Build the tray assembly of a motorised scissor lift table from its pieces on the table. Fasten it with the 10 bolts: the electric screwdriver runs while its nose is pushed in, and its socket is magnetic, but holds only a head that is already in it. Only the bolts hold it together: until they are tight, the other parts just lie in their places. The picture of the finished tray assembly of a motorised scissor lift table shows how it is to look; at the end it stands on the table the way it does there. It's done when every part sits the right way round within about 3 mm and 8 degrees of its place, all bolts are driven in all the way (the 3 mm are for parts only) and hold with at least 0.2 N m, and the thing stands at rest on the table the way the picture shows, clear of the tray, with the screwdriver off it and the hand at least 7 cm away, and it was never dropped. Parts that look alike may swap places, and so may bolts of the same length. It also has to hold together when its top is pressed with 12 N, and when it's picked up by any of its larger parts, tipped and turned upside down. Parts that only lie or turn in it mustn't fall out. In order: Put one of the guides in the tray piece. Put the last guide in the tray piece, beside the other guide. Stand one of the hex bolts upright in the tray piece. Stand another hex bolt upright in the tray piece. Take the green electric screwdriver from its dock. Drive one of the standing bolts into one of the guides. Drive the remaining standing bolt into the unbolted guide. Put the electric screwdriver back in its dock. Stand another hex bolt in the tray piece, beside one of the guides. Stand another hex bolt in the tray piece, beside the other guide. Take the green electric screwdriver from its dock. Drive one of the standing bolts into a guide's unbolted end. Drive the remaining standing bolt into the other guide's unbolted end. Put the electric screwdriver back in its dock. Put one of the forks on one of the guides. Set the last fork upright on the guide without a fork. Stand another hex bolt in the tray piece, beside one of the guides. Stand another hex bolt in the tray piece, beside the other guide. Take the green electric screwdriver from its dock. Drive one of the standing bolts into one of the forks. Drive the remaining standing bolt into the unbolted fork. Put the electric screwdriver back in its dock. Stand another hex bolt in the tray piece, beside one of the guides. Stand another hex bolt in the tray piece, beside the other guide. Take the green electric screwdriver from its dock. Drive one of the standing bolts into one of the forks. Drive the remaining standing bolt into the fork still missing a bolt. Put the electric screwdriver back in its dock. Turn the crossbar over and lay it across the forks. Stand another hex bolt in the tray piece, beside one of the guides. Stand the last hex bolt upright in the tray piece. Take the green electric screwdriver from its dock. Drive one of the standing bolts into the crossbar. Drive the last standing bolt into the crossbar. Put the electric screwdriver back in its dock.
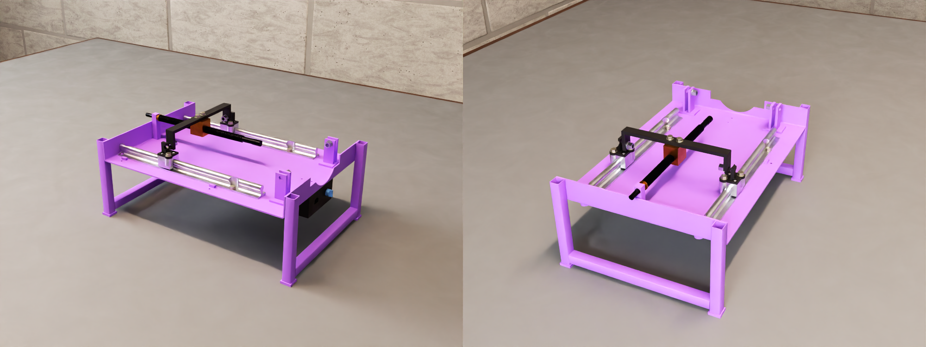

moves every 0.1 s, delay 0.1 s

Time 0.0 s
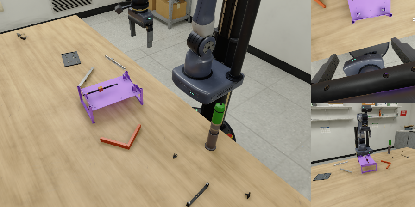C543 R488633491501600500440500580110e562565532

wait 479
R500498500
R500493500e500494500
R500487501e500486500
R500482501e500480500
R500477501e500476500
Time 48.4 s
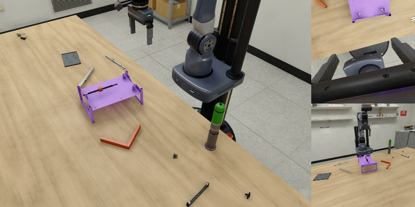C543 R488627491501600500440500580110e562559532

R500472500e500471500
R500469500e500467500
R500467501e499462500
R500466501e499456500
R500466500e499452499
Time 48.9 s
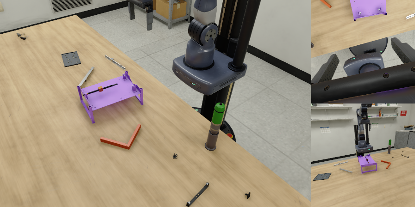C543 R488610491501600500440500580110e562547532

R500468500e499448499
R500471501e499446499
R500475501e499445499
R500480501e498448499
R500485500e498453499
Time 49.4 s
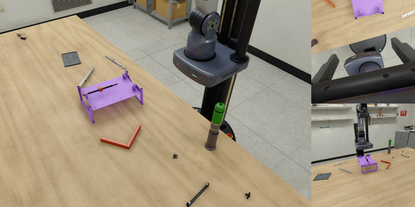C543 R488595491501600500440500580110e562534532

R500491500e499461499
Re499471499
Re499481500
hold
R500500501
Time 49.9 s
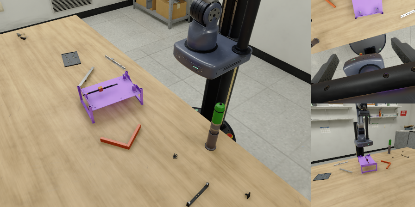C543 R488593491501600500440500580110e562524532

hold
hold
hold
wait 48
R499501501
R497503502500501500500
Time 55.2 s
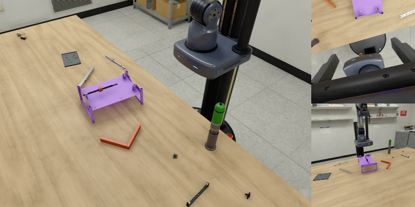C543 R488593491500600500440500580110e562525532

R493509504500502500460
R487518507500504500460
R481526510500505500460
R476531512500506500460
R473535514500508500460
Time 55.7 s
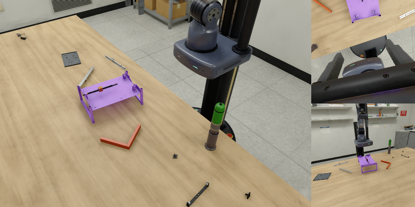C543 R480604495501600500447501585079e555525528

R471538515500509500460
R471539515500508501460
R470538515500508501460
R470538515500509501460
R470539515500509501460
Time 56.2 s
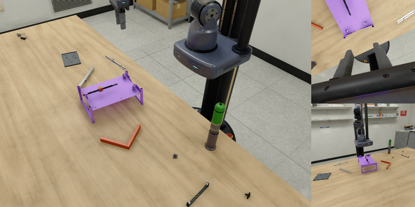C543 R464625504501600500461501592034e536528524

R470540515500508500466
R470539515500508500500
R470538514500509501500
R470538515500509501500
R469538515500508501500
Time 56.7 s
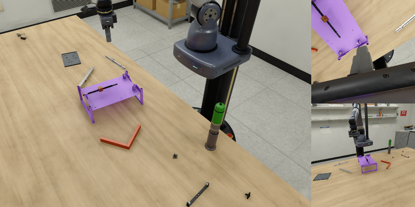C543 R447647512501600499477501597000e513538523

R469539515501508501500
R470539515501508501500
R470538515500508501500
R471538515500509501500
R472539515500509501500
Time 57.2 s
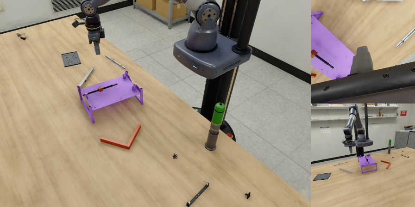C543 R430669520501600500493500600000e493554525

R472539515500508501500
R472539515500508501500
R471539515500509500500
R471539514500509500500
R472537513500508501500
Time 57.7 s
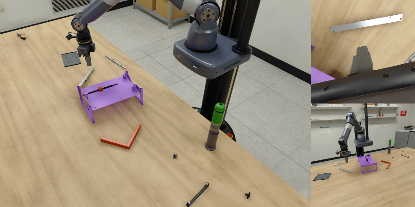C543 R415692529501600500509500600000e478577530

R473534512500507501500
R477528510500507501500
R486517506
R493507503500502501500
R498502501
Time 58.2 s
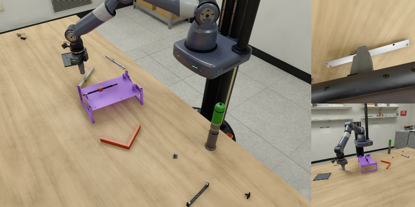C543 R404705533501600500519500598000e472595532

hold
hold
hold
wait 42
R500500500
R500502500
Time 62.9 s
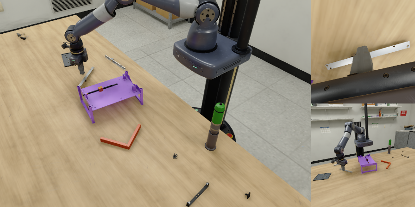C543 R404705533500600500519500598000e472595532

R501505500
R501508500
R502508500
R503506500
R505502499
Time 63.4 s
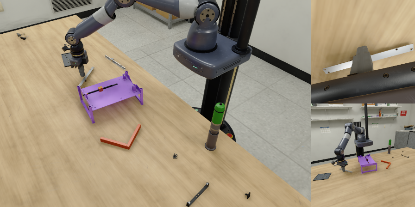C543 R404709533500600500519500598000e471598532

R508498498
R509496498
R509496498
R509497499
R509497500
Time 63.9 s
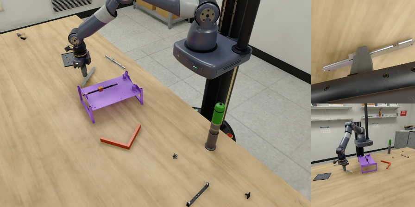C543 R409708532500600500519500598000e472593532

R508496500
R506494499
R503492499
R503492499500499500533
R504493496500496500500
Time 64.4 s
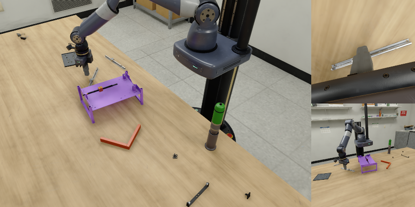C543 R411705532500600500519500598003e473589531

R507495491500492500500
R512498487500489500500
R514500484500488500500
R512500487500490500500
R508500493500493500500
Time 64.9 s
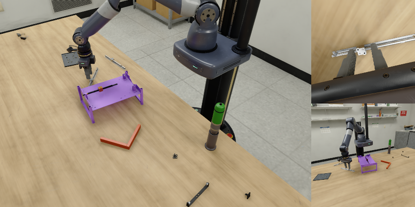C543 R416704525500600500500500600033e475584528

R504500497500496500500
hold
R501499500
R501499500
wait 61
R501500500
R501502501500500500494
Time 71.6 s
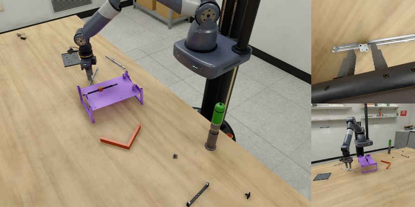C543 R417705524500600500497500600033e475584527

R501505501500500501500
R501507501
R502507500
R501506500
R501503500
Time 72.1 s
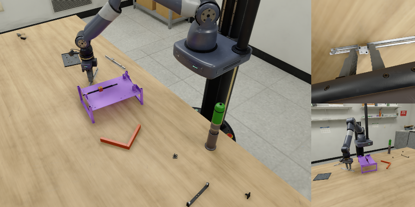C543 R417708524500600500497500600027e474586527

R501501500
hold
R501500500500500500473
hold
hold
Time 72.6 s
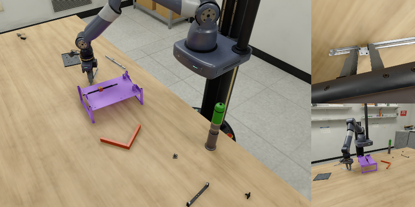C543 R417709524499600500497500600019e474587527

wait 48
R500500501
hold
hold
R500500500500500501500
hold
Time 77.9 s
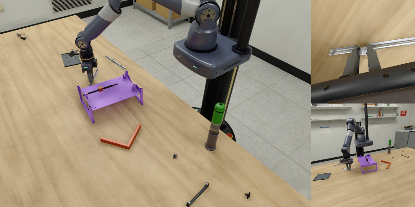C543 R417709524499600500497500600018e474587527

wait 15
R501500501
hold
hold
hold
R501497500
R501494500
R501488500500501500500
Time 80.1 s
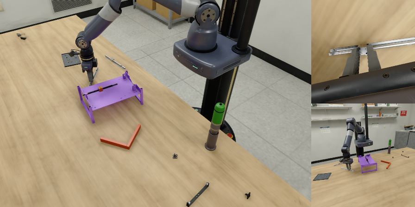C543 R417708524499600500497500600018e474586527

R502482498500502500500
R503475493500505500500
R505469489500509500500
R507464485500513499500
R509462482500515499500
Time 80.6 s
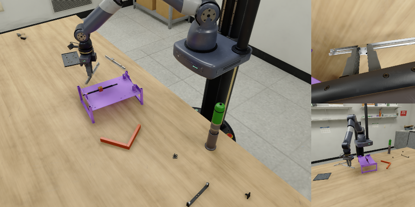C543 R419693520499600500510500599018e479575525

R512466478500517499500
R514474477500518499500
R513481476499518500500
R512486477499518500500
R512489478500519499500
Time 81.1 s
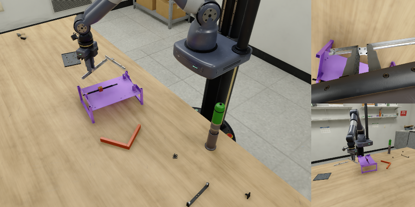C543 R425680507500600499543501590018e487564518

R512492477500519499500
R512498477500518500500
R512505478499518500500
R511513478499517500500
R510517480499515499500
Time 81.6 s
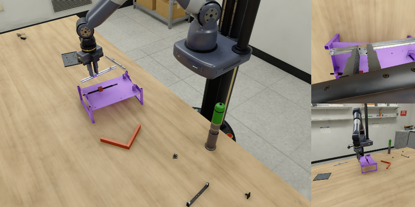C543 R431681494500600499572500570018e489563511

R508515486500511499500
R505510492500507500500
R502504497
R501500500500501500500
hold
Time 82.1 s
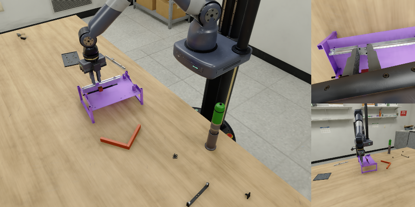C543 R433686490501600499580500561018e488566508

hold
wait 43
R501500500500500501500
R500502499
R500504498
R499504498500499501500
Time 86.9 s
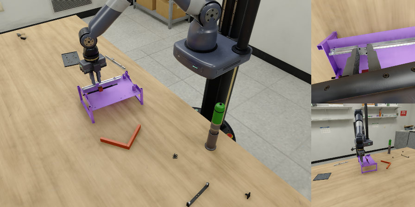C543 R433688489500600499580500561018e487567507

R499504499
R500503500
R500502500501500501500
R500501500
R501502500500500500500
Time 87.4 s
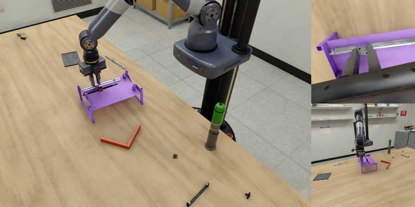C543 R433690489499600500579500561018e487568506

hold
R501499501
hold
hold
hold
hold
R500499500
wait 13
R501499500500500500515
R500499500500500500509
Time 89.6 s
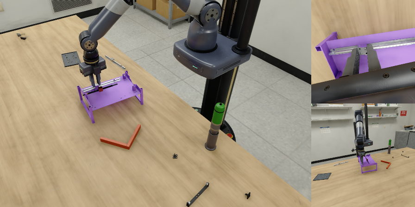C543 R433690489499600500579500561018e487568506

hold
R501500501
hold
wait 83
R501497501
R501494501
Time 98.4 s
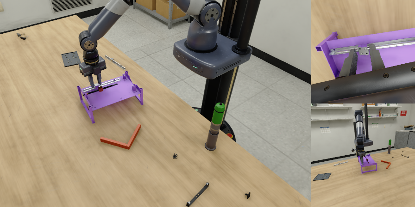C543 R433690489499600500579500561027e487568506

R501490501
R501486501500501500506
R502489507500503500500
R503495515500506500500
R502501525500511500500
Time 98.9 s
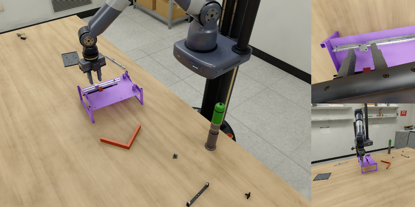C543 R433685491499600500581500559033e489564509

R502506533500514500500
R503509539499516500500
R503510541499518500500
R504510542500519500500
R505509541501518500500
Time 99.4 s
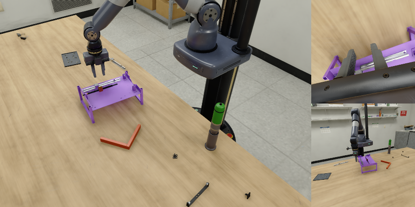C543 R434689510499600499595501532033e486564520

R505509542501518500500
R504510541500518500500
R504510541500519500500
R504510541500519500500
R504509541500518500500
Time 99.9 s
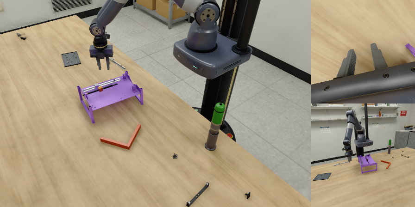C543 R437695533500600500600500497033e484566534

R503508541500518500500
R503508541501519500500
R504508542501519500500
R504509542500518500500
R504509542500518500500
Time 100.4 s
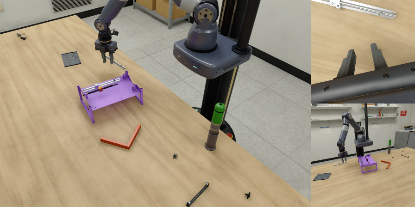C543 R439700556500600500593500462033e483571548

R504509540501517500500
R504509538501516501500
R503506527500512501500
R501502516500507500500
R501501507500503500500
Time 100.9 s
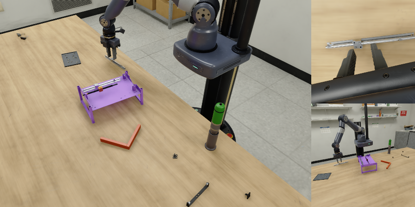C543 R441704575500600500578500438033e484575559

hold
R500499500
hold
hold
hold
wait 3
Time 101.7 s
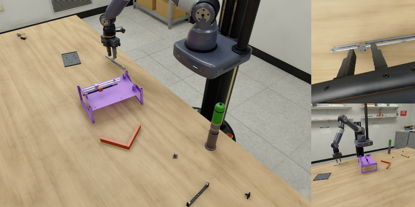C543 R440705576500600500578500437033e484575560

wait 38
R500501500
R500503500500500500494
R499505501
R499506501
R500506501
R500505501
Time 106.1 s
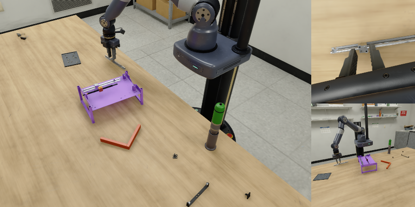C543 R440707576500600500578500437027e483578560

R500503500
R501502500
hold
hold
R501499499500500500473
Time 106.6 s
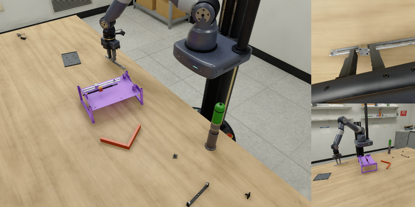C543 R440709576500600500578500437027e482579560

hold
hold
hold
hold
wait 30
R500500500
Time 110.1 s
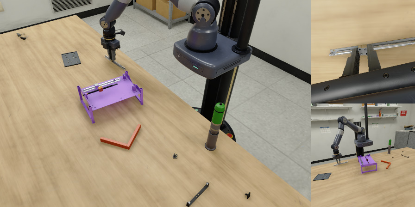C543 R440709576500600500578500437018e483579560

hold
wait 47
R501499500
R501497500
R501494499
R501489497
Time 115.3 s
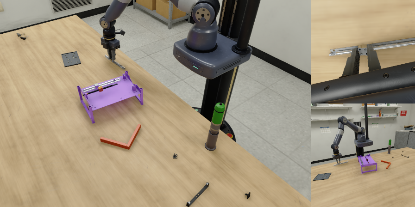C543 R440708576500600500578500437018e483578560

R501483494500498500500
R501479487500496500500
R501475480500493500500
R503470472500491500500
R504467466500489500500
